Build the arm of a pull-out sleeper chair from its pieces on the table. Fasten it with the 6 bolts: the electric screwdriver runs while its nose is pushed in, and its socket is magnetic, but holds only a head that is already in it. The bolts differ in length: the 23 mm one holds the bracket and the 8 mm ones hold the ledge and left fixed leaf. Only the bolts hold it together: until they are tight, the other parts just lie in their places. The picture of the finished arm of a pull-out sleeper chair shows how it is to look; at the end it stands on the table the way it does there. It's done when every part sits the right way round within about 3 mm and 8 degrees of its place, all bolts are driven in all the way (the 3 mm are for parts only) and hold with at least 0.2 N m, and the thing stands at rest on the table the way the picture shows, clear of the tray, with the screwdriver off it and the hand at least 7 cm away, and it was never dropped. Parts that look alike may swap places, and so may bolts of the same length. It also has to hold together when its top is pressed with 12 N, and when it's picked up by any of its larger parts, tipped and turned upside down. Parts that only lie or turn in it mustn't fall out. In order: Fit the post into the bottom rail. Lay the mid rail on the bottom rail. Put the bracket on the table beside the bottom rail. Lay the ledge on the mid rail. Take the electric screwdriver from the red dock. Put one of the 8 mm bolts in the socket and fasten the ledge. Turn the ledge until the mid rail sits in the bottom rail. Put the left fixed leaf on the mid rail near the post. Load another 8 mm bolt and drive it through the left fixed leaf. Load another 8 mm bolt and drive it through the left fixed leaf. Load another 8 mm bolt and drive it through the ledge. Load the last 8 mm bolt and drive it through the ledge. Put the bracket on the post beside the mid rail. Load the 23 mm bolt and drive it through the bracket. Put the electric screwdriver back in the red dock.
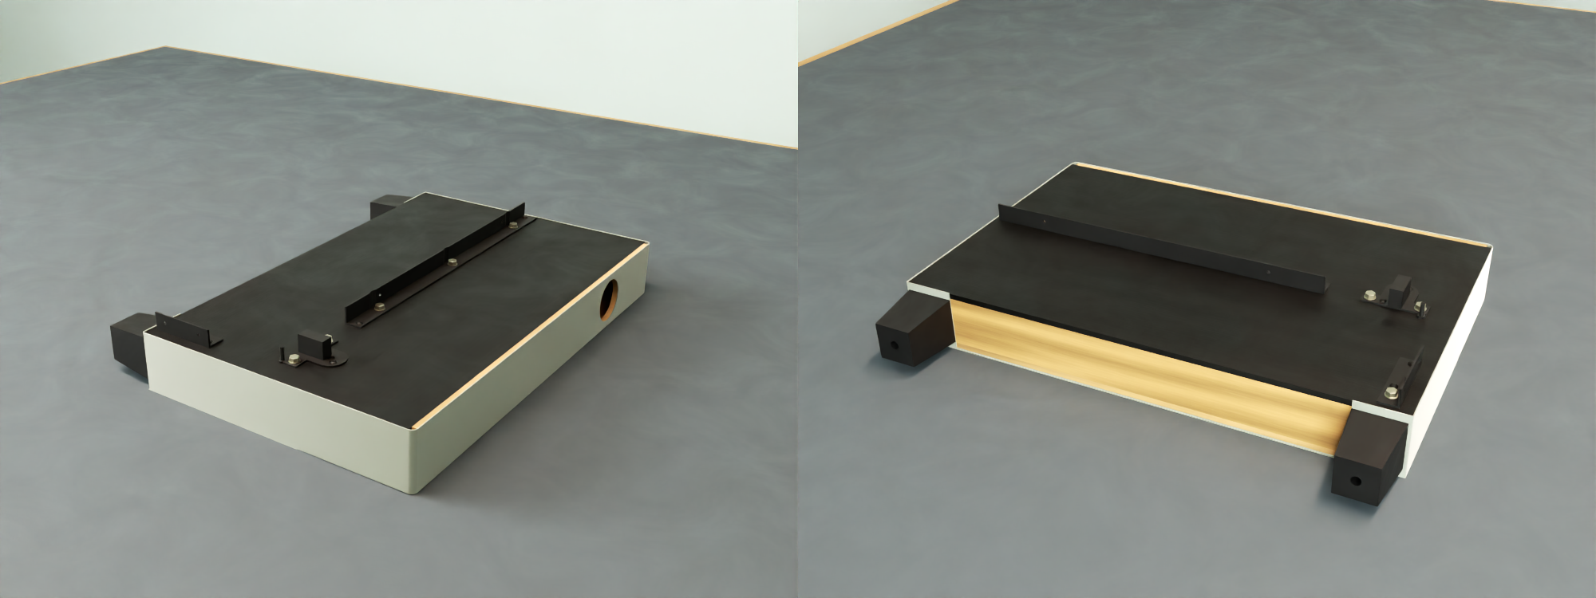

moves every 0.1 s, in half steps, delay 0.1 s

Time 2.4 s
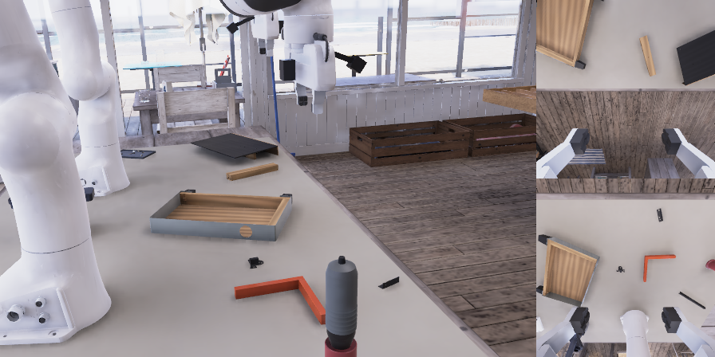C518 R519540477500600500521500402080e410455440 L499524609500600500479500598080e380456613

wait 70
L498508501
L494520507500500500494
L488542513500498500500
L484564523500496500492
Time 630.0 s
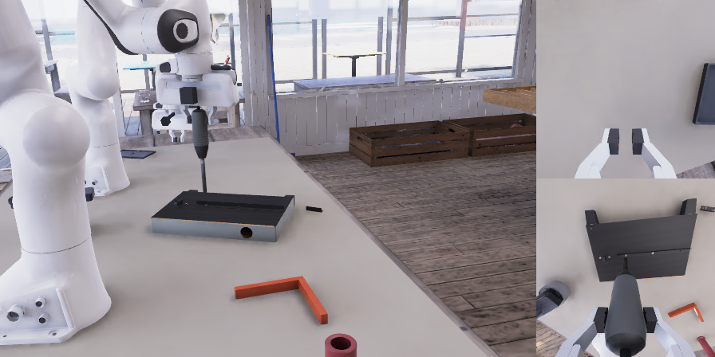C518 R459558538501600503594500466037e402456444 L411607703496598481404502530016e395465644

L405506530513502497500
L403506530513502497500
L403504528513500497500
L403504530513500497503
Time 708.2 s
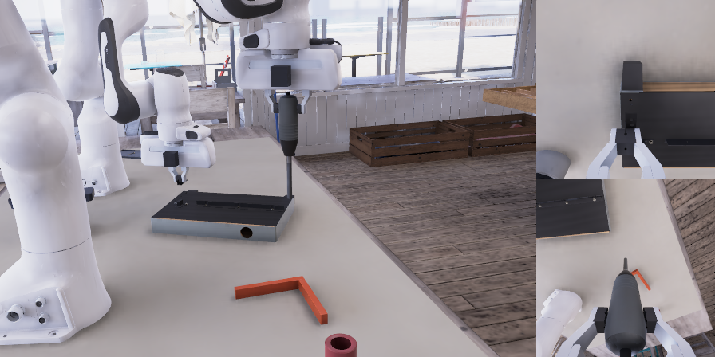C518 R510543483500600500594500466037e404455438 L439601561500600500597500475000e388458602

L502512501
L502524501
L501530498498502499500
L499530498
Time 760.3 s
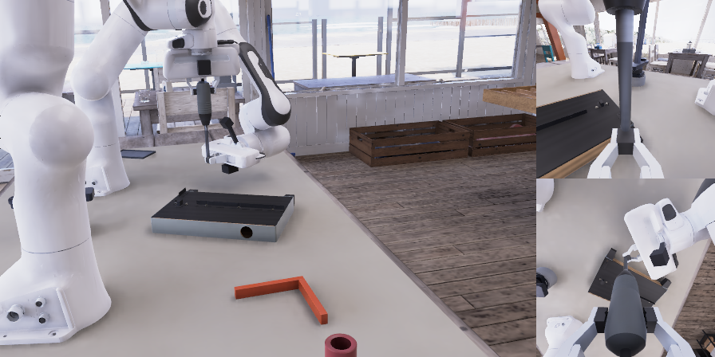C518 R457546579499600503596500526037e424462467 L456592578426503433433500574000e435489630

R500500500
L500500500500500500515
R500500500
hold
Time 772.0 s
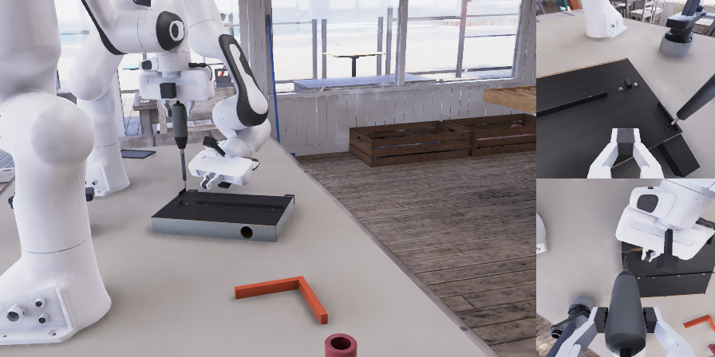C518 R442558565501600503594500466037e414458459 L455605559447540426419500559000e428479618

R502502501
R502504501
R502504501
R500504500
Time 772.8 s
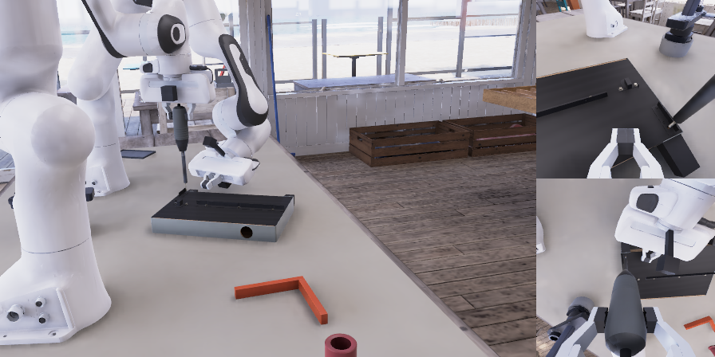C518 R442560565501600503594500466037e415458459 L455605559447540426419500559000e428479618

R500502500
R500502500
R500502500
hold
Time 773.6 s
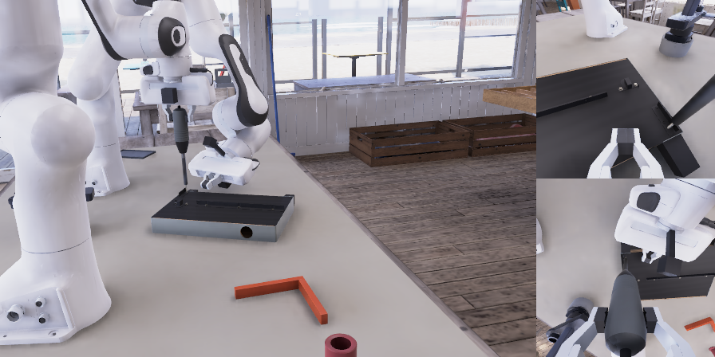C518 R442561565501600503594500466037e415458460 L455605559447540426419500559000e428479618

R500504500
R500506500
R500506500
R500506500
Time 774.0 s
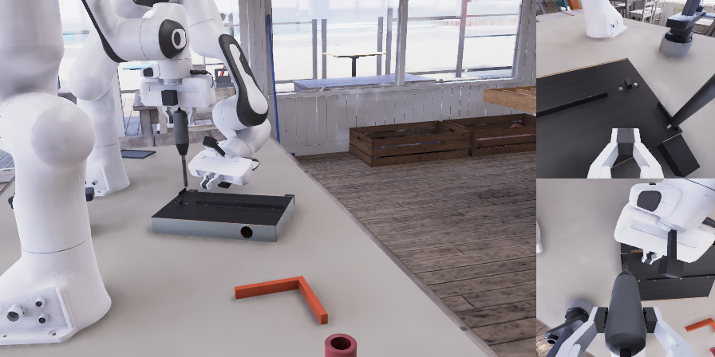C518 R442563565501600503594500466037e416459461 L455605559447540426419500559000e428479618

R500506500
R500506500
hold
R500500500
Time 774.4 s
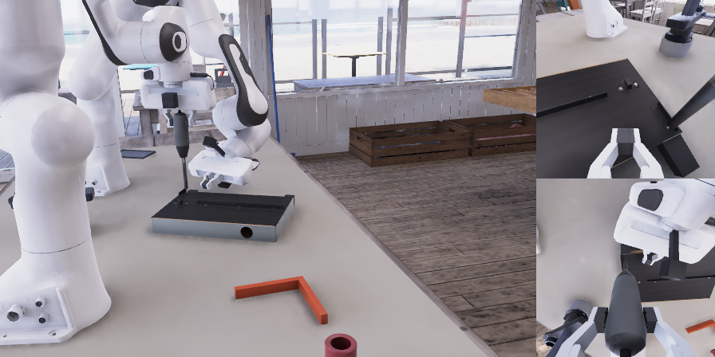C518 R442564565501600503594500466037e416459461 L455605559447540426419500559000e428479618

R500500500
R500502500
R500502500
hold
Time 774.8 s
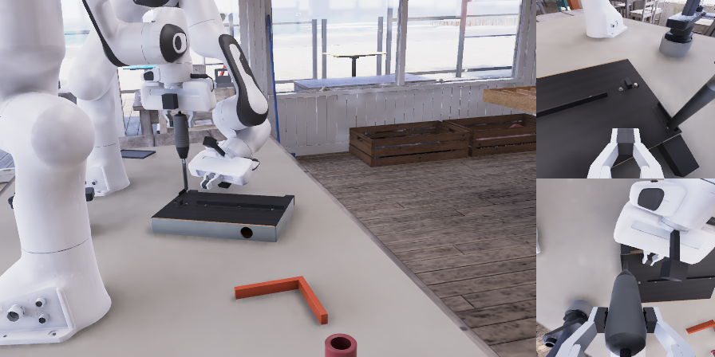C518 R442565565501600503594500466037e417459462 L455605559447540426419500559000e428479618

R500502500
hold
R500504500
R500498500
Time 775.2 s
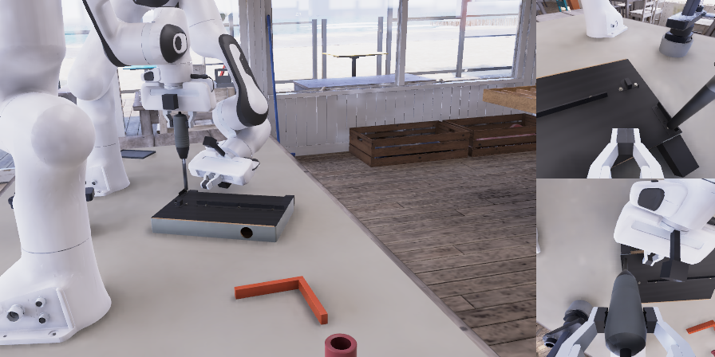C518 R442565566500600503594500466037e417459462 L455605559447540426419500559000e428479618

hold
hold
hold
hold
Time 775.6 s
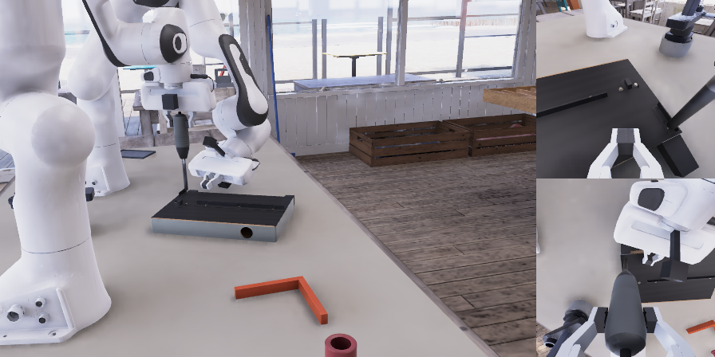C518 R442565566501600503594500466037e417459462 L455605559447540426419500559000e428479618

hold
hold
R500502500
R500504500
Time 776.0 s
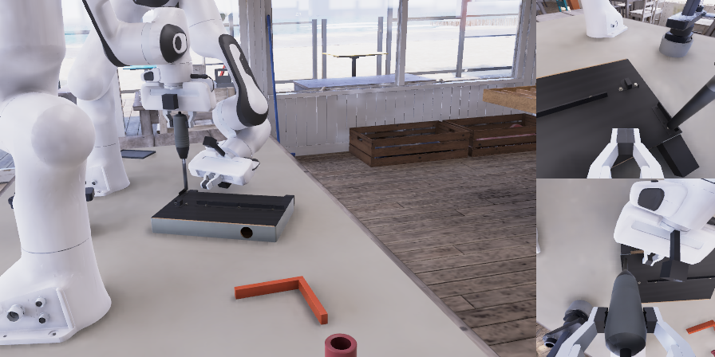C518 R442565566500600503594500466037e417459462 L455605559447540426419500559000e428479618

R501508498
R501510498
hold
R500508500
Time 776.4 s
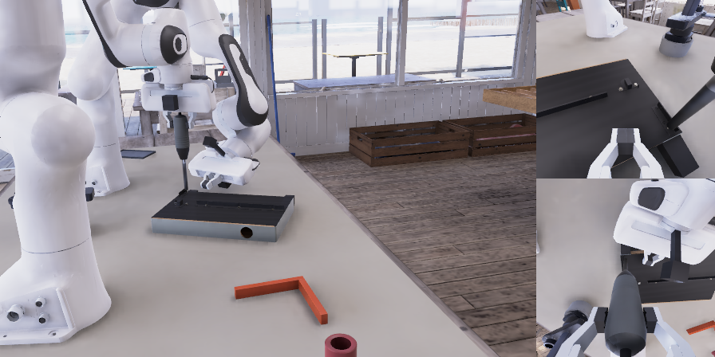C518 R442566566500600503594501466037e417459462 L455605559447540426419500559000e428479618

hold
R501508498
R501508498
hold
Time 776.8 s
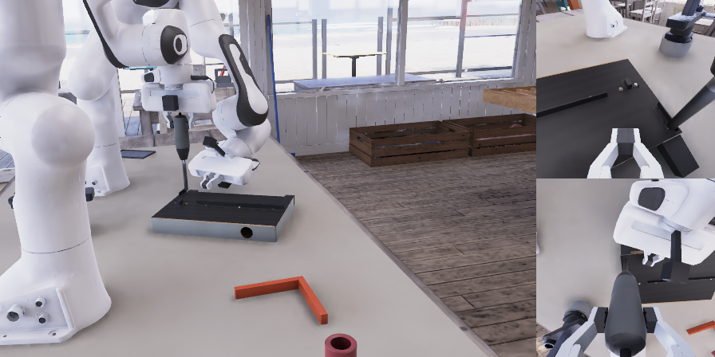C518 R442566566500600503594500466037e417459462 L455605559447540426419500559000e428479618

hold
hold
hold
R498508499
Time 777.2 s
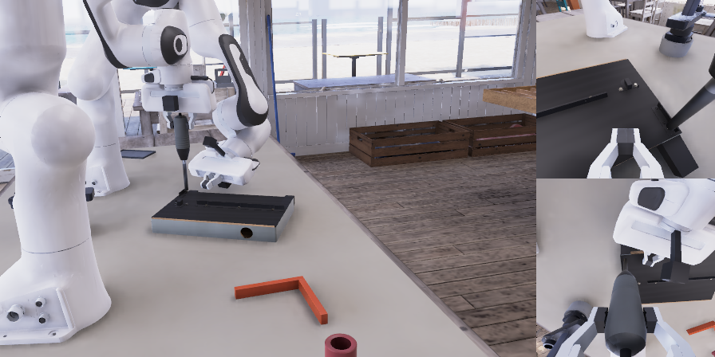C518 R442566566501600503594500466037e417459462 L455605559447540426419500559000e428479618

hold
hold
hold
hold
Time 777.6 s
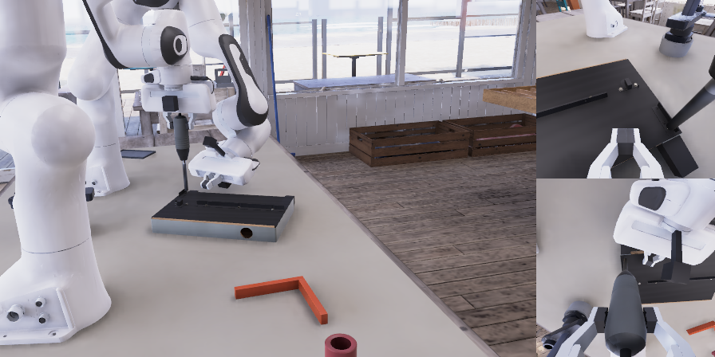C518 R442566566501600503594500466037e417459462 L455605559447540426419500559000e428479618

R501508498
hold
hold
hold
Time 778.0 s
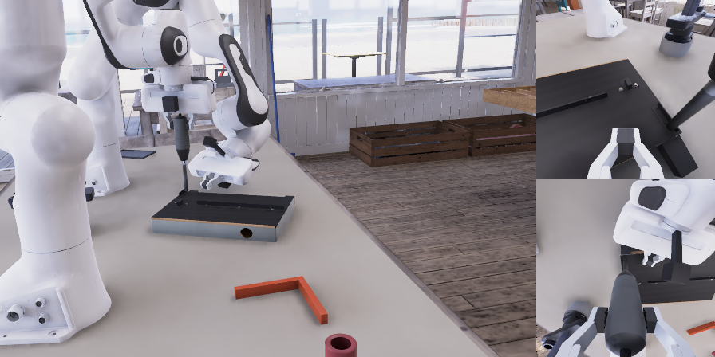C518 R442566566500600503594500466037e418459462 L455605559447540426419500559000e428479618

hold
hold
hold
hold
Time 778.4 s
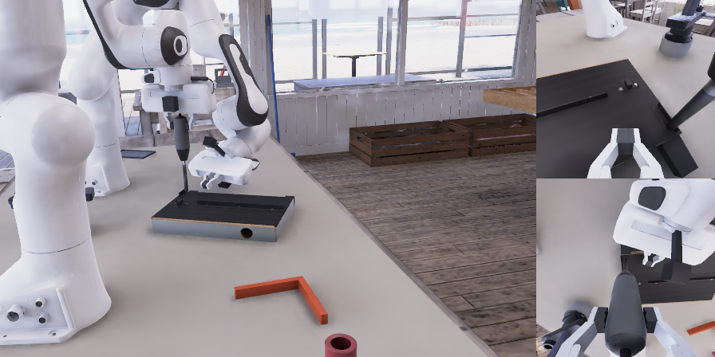C518 R442566566500600503594500466037e418459462 L455605559447540426419500559000e428479618

R499508498
hold
R500508500
hold
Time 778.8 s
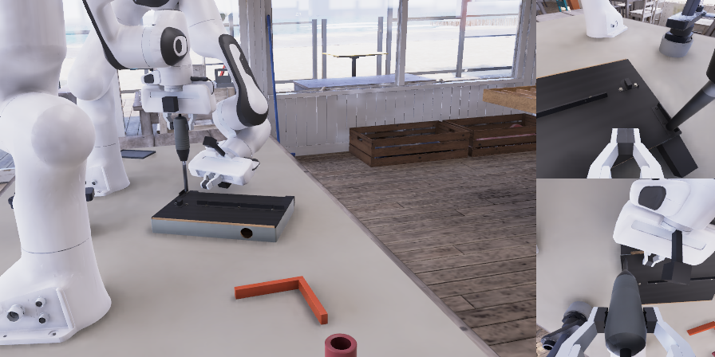C518 R442567566501600503594500466037e417459462 L455605559447540426419500559000e428479618

hold
R499508498
hold
hold
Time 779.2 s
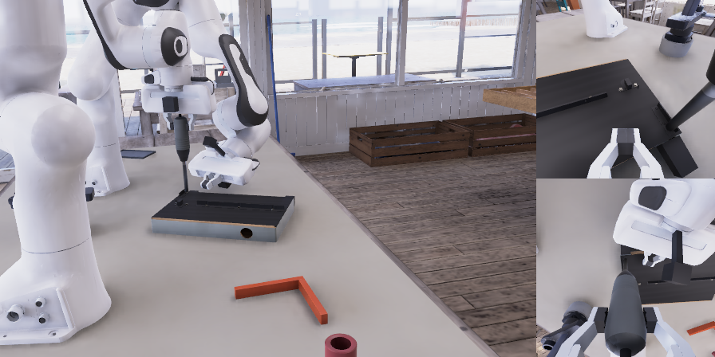C518 R442567566501600503594500466037e418459462 L455605559447540426419500559000e428479618

hold
hold
hold
hold
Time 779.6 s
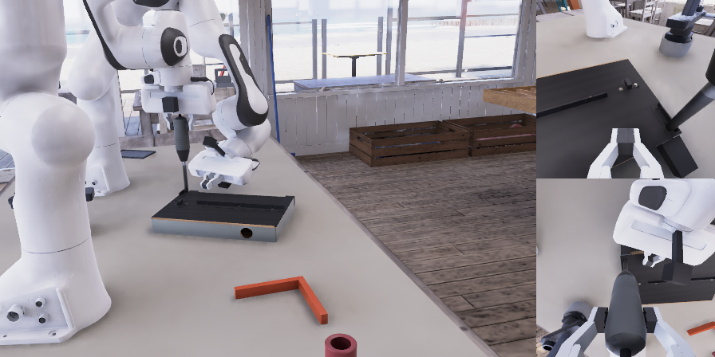C518 R442567566501600503594500466037e418459462 L455605559447540426419500559000e428479618

R501508498
hold
hold
hold
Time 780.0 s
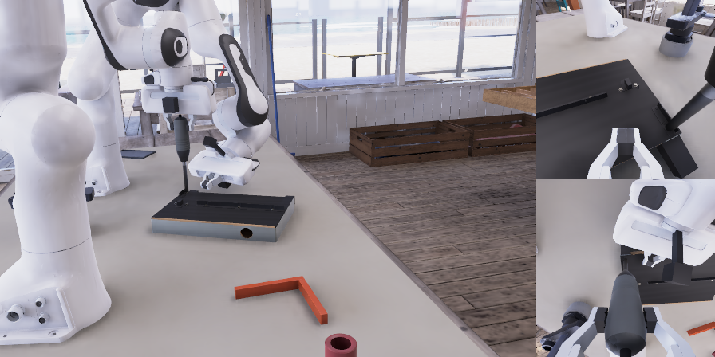C518 R442567566501600503594500466037e418459463 L455605559447540426419500559000e428479618

hold
hold
hold
R499508498
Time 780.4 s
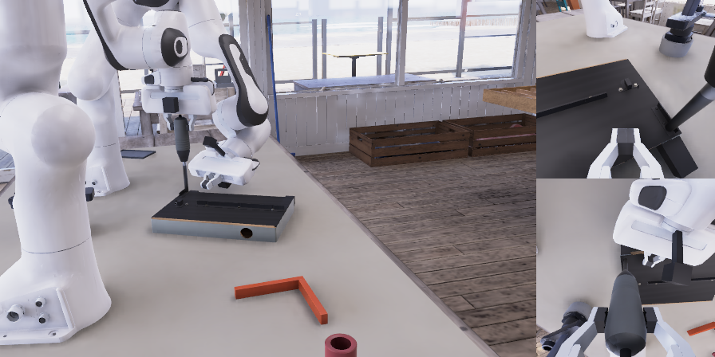C518 R442567566501600503594500466037e418459463 L455605559447540426419500559000e428479618

hold
hold
hold
R500508500
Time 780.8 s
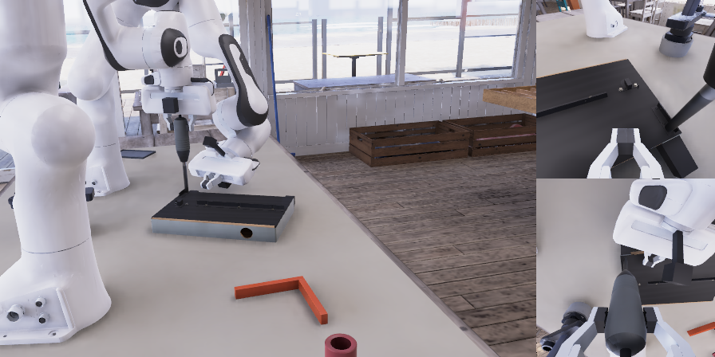C518 R442567566501600503594500466037e418459462 L455605559447540426419500559000e428479618

hold
hold
R499508498
hold
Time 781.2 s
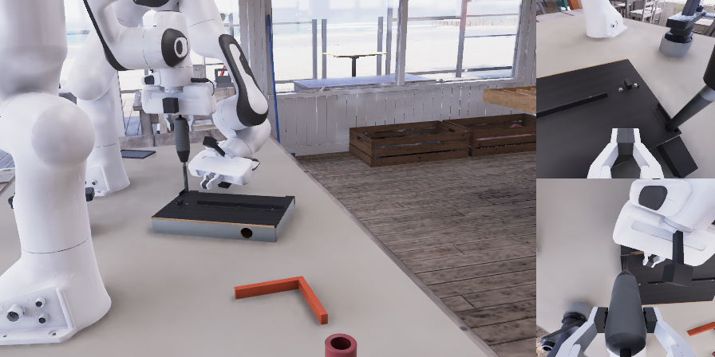C518 R442567566501600503594500466037e418460463 L455605559447540426419500559000e428479618

hold
hold
hold
R499510498
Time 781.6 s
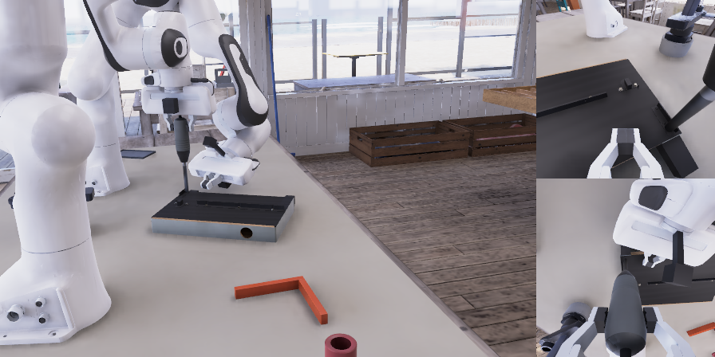C518 R442567566501600503594500467037e418459463 L455605559447540426419500559000e428479618

R499508498
hold
hold
hold
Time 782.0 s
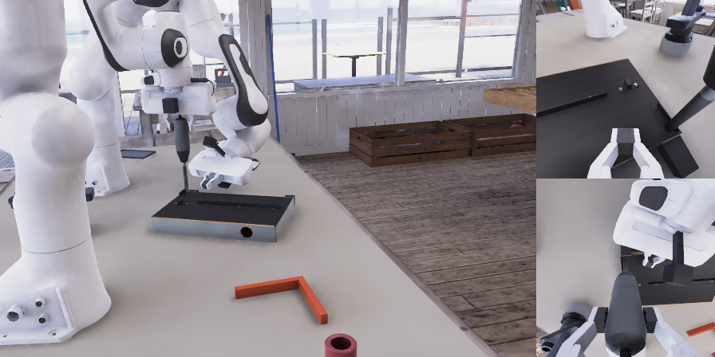C518 R442567566501600503594500467037e418459463 L455605559447540426419500559000e428479618

hold
hold
hold
hold
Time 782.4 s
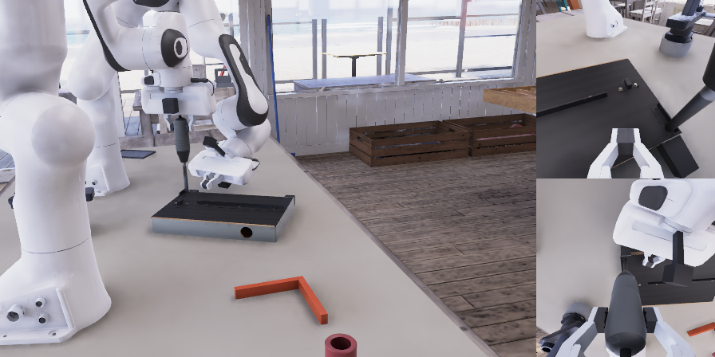C518 R442567566501600503594500466037e418459463 L455605559447540426419500559000e428479618

hold
R499508498
hold
hold
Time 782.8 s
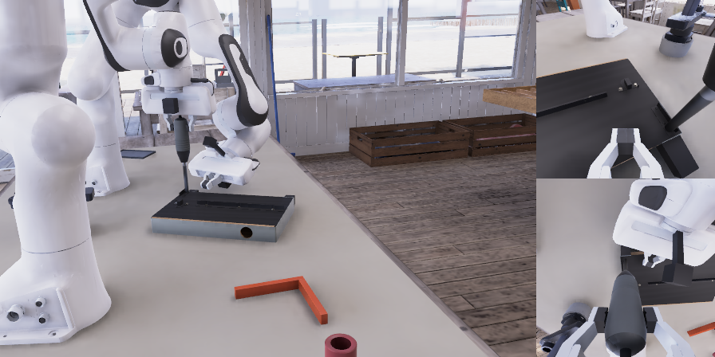C518 R442567566501600503594500466037e418459463 L455605559447540426419500559000e428479618

hold
hold
hold
hold
